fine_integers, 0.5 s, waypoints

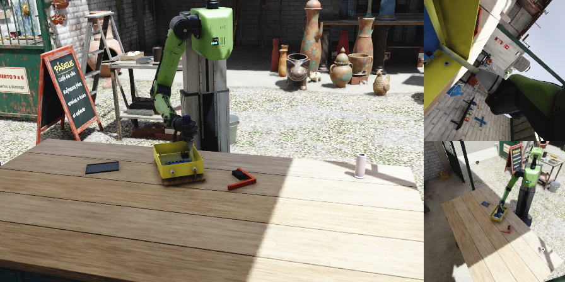R 564 -318 964, 85 -53 6, 52 85 10, 0, tips 36 65 102, 19 34 73, 6 33 72, -9 31 66. Base. Camera 2179 -751 1590, -88 30 -37, 34 94 -3
56421,-31843,96366,4912,14367,-3635,0,3649,6499,10205,1941,3438,7256,553,3335,7167,-913,3068,6624,0,0,0

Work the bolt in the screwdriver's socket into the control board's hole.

55720,-31967,95406,4908,14540,-3628,0,3366,7390,9700,2227,4533,5466,590,4476,5459,-895,4180,4643,14,0,9
